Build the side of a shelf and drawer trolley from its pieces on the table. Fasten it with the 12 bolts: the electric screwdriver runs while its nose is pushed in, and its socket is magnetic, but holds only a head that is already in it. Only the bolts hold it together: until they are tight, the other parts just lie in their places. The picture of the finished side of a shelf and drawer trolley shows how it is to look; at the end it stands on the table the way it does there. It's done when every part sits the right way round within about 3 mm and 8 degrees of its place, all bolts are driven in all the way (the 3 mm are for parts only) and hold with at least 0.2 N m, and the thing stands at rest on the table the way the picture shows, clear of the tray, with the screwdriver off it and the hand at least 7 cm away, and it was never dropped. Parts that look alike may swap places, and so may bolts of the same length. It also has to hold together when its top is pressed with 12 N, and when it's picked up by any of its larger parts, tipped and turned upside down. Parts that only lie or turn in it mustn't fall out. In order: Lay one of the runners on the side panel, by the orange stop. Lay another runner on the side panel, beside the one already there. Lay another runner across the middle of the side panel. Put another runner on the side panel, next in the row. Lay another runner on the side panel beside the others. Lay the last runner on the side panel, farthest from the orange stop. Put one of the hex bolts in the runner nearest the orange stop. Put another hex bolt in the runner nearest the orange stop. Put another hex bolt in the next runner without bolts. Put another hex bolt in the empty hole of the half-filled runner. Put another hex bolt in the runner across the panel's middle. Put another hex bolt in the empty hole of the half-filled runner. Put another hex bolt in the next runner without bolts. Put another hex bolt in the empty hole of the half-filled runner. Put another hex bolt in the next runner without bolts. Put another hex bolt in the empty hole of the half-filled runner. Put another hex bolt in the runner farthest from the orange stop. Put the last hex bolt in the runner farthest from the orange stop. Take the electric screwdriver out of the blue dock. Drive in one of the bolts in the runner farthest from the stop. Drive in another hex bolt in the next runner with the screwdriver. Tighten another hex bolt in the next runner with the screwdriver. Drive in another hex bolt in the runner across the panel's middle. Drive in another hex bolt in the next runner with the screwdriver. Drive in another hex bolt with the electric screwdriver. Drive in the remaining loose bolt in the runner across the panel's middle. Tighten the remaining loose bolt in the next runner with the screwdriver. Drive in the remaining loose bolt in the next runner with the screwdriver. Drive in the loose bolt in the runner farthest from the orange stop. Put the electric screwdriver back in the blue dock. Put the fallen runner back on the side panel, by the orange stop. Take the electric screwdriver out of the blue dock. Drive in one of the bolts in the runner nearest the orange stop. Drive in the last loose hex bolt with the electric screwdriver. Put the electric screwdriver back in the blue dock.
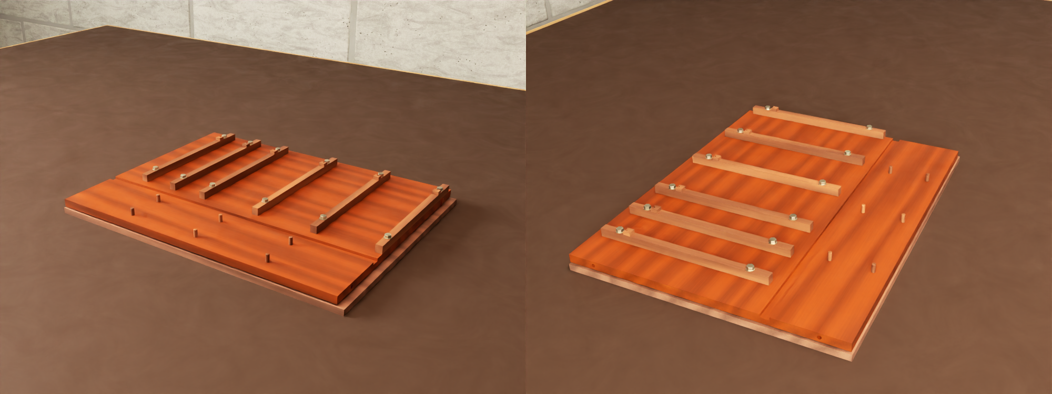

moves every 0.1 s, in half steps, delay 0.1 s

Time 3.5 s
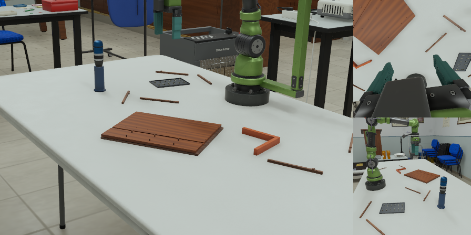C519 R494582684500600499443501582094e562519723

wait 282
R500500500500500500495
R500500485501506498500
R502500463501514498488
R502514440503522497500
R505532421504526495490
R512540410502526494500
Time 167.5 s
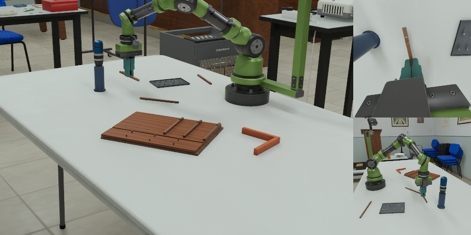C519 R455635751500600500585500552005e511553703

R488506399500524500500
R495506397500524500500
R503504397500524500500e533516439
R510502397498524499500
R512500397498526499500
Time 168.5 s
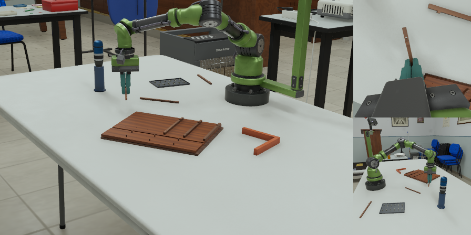C519 R458636695500600500600500508005e530561672

R540498409498524499500
R544500406500526500500e559520460
R549502406500526500500
R555502407500524500500
R561502415498524499500
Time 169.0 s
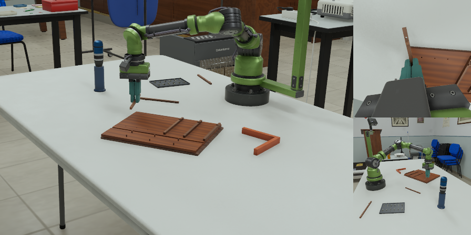C519 R470636667500600500598500482005e549566660

R562504419500524500500e565522474
R558504425500522500500
R547506440500518500500
R536508460498514499500
R520506481
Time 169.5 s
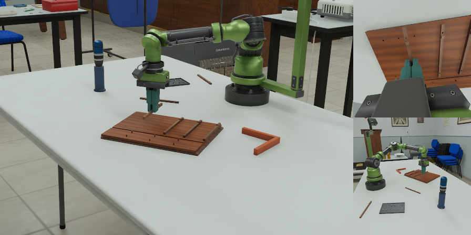C519 R485637649500600500593500464005e562570655

R506502493
hold
hold
hold
hold
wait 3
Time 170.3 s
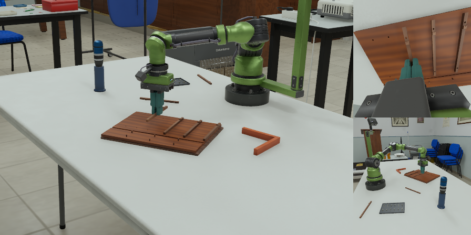C519 R487638646500600499592500462005e564571655

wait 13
R498506501
R493524502502500501500
R491536504
R493534504
R497522503
R499510502
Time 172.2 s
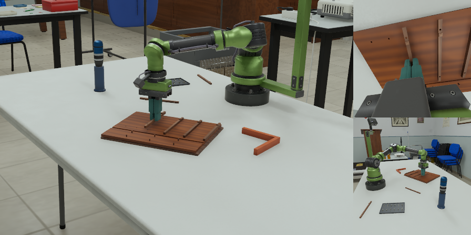C519 R485644647500600500592500461005e562575654

hold
hold
R500500500
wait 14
R501502498
R502506499
R504506499e505510497
hold
